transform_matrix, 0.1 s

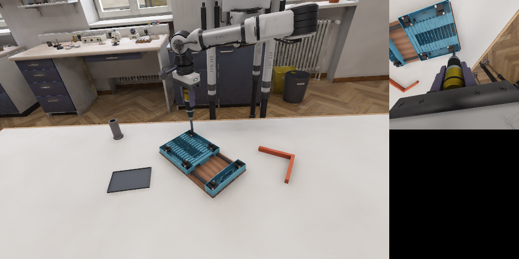R 536 -249 186, 0 1 -100, -74 -67 0, 33. Base. Camera 1264 -155 573, -81 -9 -58, -5 100 -8
matrix: 0.674 -0.739 -0.002 0.536 -0.739 -0.674 0.008 -0.249 -0.007 -0.004 -1.000 0.186; gripper: 0.033
base: 0.000 0.000 0.000

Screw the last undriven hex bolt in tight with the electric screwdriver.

matrix: 0.664 -0.748 -0.002 0.536 -0.748 -0.664 0.008 -0.249 -0.007 -0.004 -1.000 0.184; gripper: 0.000
